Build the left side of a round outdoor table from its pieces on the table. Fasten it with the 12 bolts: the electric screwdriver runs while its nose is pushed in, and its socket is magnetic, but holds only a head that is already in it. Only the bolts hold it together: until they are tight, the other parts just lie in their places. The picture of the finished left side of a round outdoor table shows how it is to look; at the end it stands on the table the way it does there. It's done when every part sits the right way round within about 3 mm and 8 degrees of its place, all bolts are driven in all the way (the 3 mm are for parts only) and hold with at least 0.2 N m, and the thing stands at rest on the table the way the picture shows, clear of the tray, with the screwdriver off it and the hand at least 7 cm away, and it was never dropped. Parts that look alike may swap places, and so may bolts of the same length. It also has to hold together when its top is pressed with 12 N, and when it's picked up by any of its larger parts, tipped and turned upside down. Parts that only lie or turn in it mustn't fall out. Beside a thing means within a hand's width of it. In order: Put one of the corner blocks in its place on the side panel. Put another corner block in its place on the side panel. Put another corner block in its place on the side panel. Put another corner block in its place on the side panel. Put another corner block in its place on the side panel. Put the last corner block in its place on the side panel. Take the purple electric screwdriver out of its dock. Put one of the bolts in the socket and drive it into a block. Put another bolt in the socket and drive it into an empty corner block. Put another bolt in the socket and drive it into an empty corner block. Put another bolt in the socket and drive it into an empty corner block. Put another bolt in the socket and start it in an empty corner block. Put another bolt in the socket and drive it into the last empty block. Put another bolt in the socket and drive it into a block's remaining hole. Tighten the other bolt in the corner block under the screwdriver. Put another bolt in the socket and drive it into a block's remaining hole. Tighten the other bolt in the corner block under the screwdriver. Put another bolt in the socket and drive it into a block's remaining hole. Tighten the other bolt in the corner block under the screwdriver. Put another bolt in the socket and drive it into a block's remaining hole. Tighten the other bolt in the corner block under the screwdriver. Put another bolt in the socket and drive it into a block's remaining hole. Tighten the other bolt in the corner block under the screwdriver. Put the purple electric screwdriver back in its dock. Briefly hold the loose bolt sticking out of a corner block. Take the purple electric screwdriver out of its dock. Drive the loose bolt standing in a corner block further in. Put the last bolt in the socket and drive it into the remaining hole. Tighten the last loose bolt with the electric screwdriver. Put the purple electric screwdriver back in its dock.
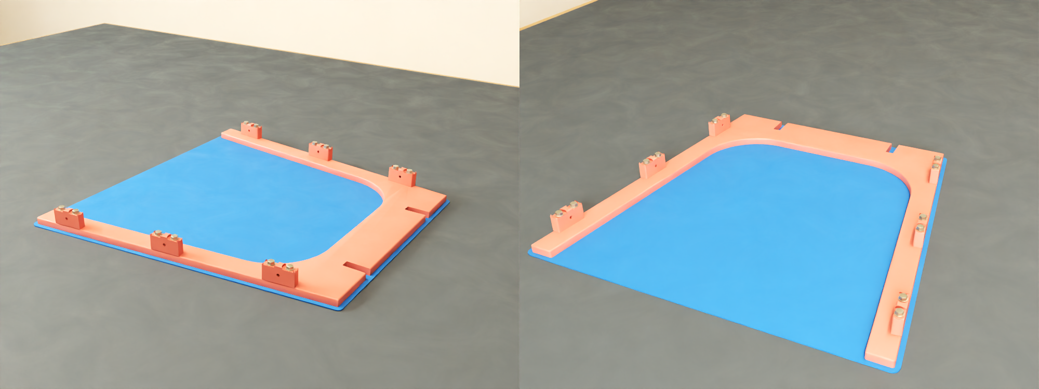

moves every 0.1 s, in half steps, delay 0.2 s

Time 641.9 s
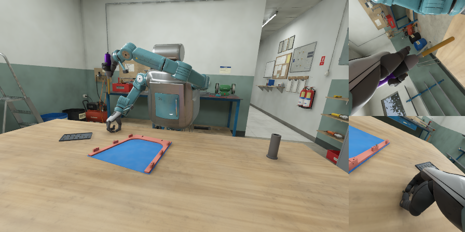C513 R410589483520596479434498425000t518536606i518557608m506543574e397570578 L394492475408536482518497402000t566405579i521470577m505473563e508492461

Rt500500501
hold
R500500500
Rt500500501
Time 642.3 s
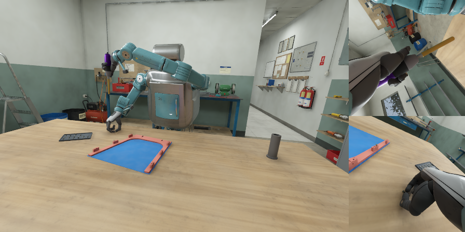C513 R410589483520596480434498425000t518537606i518557608m506543574e397570577 L394492474408536482518497402000t566405579i521470577m505473563e508492461

hold
Rt500503500i501496500
Rt500504500i501495500
R500502500t500504500
R500504500t500504500i500497500
Rt500499499i500499499
Rt500501498i500497498m500500499
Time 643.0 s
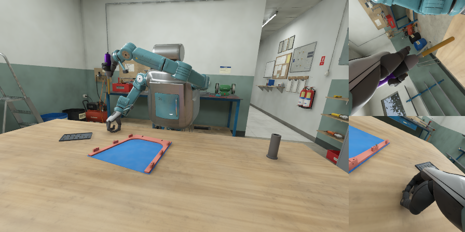C513 R410589483520596480434498425000t518540606i519553608m506543574e397570577 L394492474408536482518497402000t566405579i521470577m505473563e508492461

Rt500502498m500500497
hold
Rm500500497
Rm500500497
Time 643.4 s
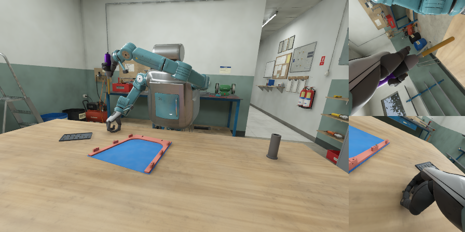C513 R410589483520596480434498425000t518540605i519553607m506543572e397570577 L394492474408536482518497402000t566405579i521470577m505473563e508492461

Rm500500497
hold
Rm500501498
Re529518500
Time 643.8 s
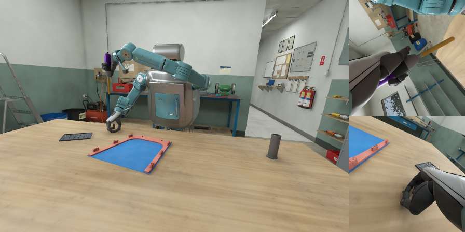C513 R410589483520596480434498425000t518540605i519553607m507543568e397570577 L394492474408536482518497402000t566405579i521470577m505473563e508492461

hold
hold
hold
R501498502
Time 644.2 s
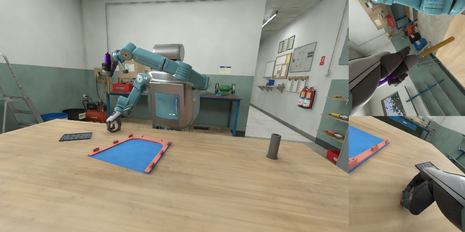C513 R410589483520596480434498425000t518540605i519553607m507544567e400572577 L394492474408536482518497402000t566405579i521470577m505473563e508492461

R501494502
R500490500
R501486497t500503499i501496498m500500499
R502486499t500504498m500500498
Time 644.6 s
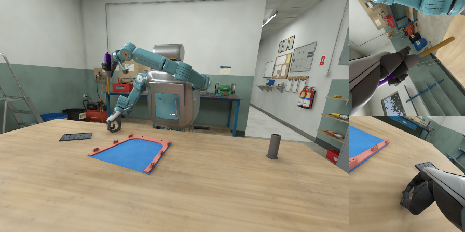C513 R410588483520596480434498425000t518540606i519553607m507544567e400572577 L394492474408536482518497402000t566405579i521470577m505473563e508492461

R500488500i501495498
Rt501505497i501495497m500500498
R498498501m500500498
hold
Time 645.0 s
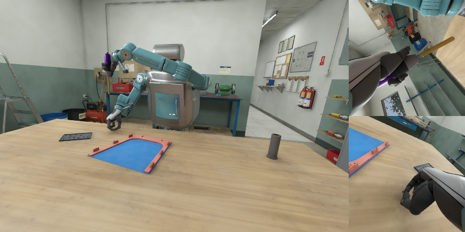C513 R410586483520596480434498425000t518540606i519552608m507544565e400572576 L394492474408536482518497402000t566405579i521470577m505473563e508492461

Rm500501498
hold
hold
hold
hold
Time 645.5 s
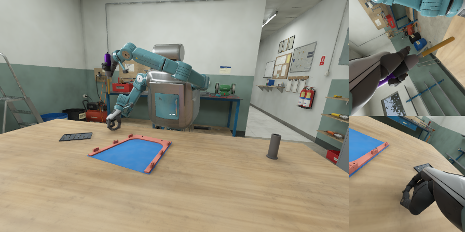C513 R410586483520596480434498425000t518540606i520552607m507545563e400572576 L394492474408536482518497402000t566405579i521470577m505473563e508492461

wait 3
R500496500 L500502500499496498500
R500488500 L501506497499492498500
R502476499498500496500 L500512496499486498500
R501466497495500493500 L501518493501478497500
R499456498490500487500 L500524491500470496500
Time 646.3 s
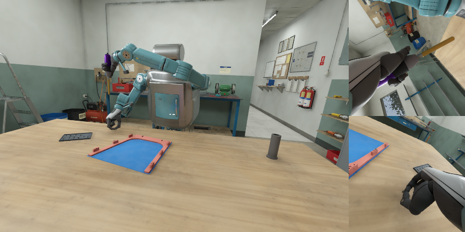C513 R410583483521596479434498425000t518540606i520552607m507545563e399572575 L394494474410536477524496403000t566405579i521470577m505473563e510491460

R497448497486500482500 L500528491498466496500
R495448498483498477500 L499530494499468498500e513416525
R493452499480498474500e497496519 L500534496499470498500
R493462499477500473500 L501534497501476497500
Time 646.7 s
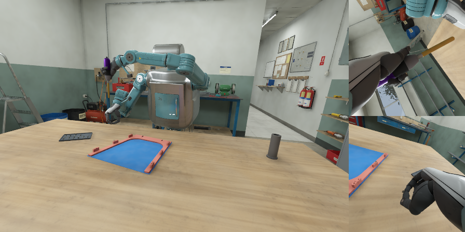C513 R410573482533590471434499424000t518540606i520552607m507545563e398570575 L394500471418537456545495411000t566405579i521470577m505473563e514479462

R494476496477500473500 L499538494500484496500
R493482494477498473500 L500518496499490498500e482448554
R496492500477498473500 L505514502
R495498498476500471500 L502510499502498499500
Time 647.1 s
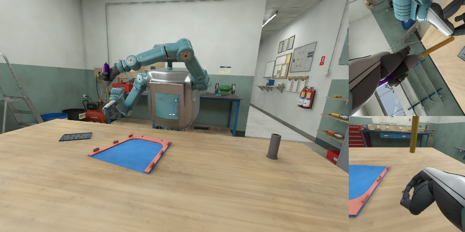C513 R409566481550575457435500424000t518540606i520552607m507545563e400572581 L394507470424537446556494417000t566405579i521469577m505473563e511462475

R496502495476500471500
R495500498477500473500
R495496498477500473500
R496492495477498473500
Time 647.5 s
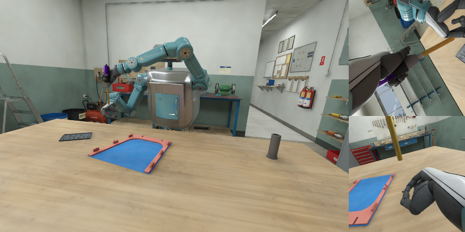C513 R409565480564555446436500424000t518540606i520552607m507545563e407574588 L394508469425537446557495418000t566405579i521469577m505473563e510461476

R496490495477498473500
R496486495479500472500t500505498
R496484495478500470500
R498480495476500471500
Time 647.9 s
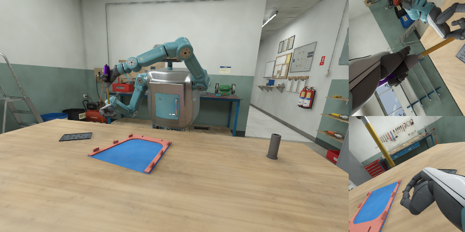C513 R408561479573531440436501423000t518540606i520552607m507545563e411575590 L394508469425537446557495418000t566405579i521469577m505473563e510461476

R498480495477500473500
R498480495477498473500
R498480495477498473500
R498482495481500476500
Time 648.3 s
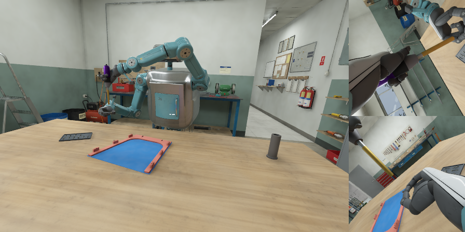C513 R408556477578504437437501422000t518540606i520552608m507545563e416578589 L394508469425537446557495418000t566405579i521469577m505473563e510461476

R498486495482500479500
R500490496486500484500
R500494496491500489500
hold
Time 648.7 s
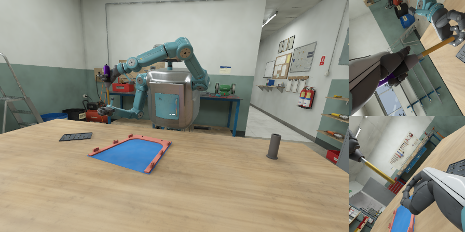C513 R407552476577484438437500422000t518540606i520552608m507545563e422580585 L394508469425538446557495418000t566405579i521469577m505473563e510461476

R500498500
hold
hold
hold
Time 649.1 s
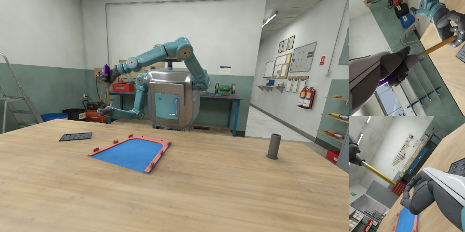C513 R407551476577481438437500422000t518540606i520552608m507545563e423580584 L394508469425537446557495418000t566405579i521469577m505473563e510461476

hold
hold
hold
hold
hold
Rt501505497
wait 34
L500502509502508499500
L498500510502514499500
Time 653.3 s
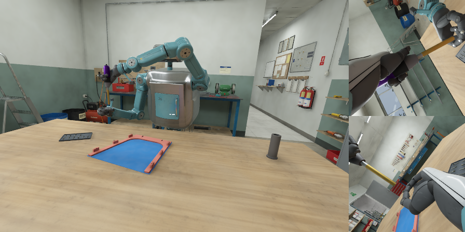C513 R407551476577481438437500422000t518540606i520552607m507545563e423580584 L394508469425537446557495418000t566405579i521469577m505473563e510461476

L498500505502520499500
L501500506500528500500
L502504504500530500500
L501502506500528500500
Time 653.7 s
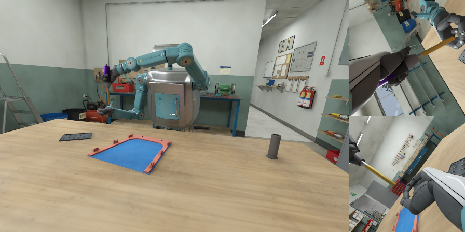C513 R407551476577481438437500422000t518540606i520552607m507545563e423580584 L393509472419538455547495412000t566405579i521469576m505473563e513483461

L500502509500518500500
L501504506500508500500
L499506503
hold
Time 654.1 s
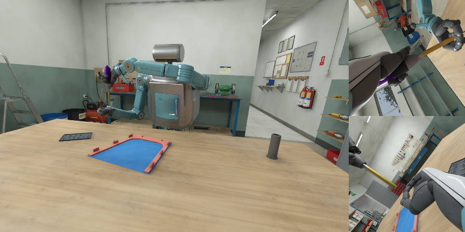C513 R407551476577481438437500422000t518540606i520552607m507545563e423580584 L393510473413538469532494405000t566405579i521469576m505473563e512496458

L501500502
hold
hold
L500500500
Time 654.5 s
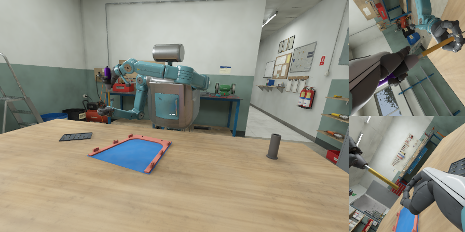C513 R407551476577481438437500422000t518540606i520552607m507545563e423580584 L393511473413538469531494405000t566405579i521469576m505473563e512497458

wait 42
L502500499
L502504499
L502508499
L503508501
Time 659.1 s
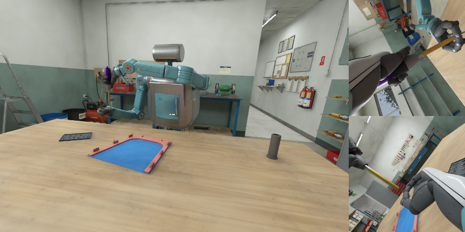C513 R407551476577481438437500422000t518540606i520552607m507545563e423580584 L393511473413538469531494405000t566405579i521469576m505473563e512497458

L503506501
L501504502
L500502500
L500502500
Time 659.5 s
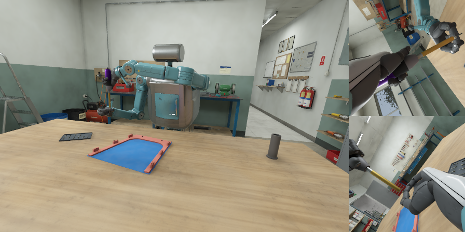C513 R407551476577481438437500422000t518540606i520552607m507545563e423580584 L394513473413538469531494405000t566405579i521469576m505473563e512498458

hold
L499500503
hold
hold
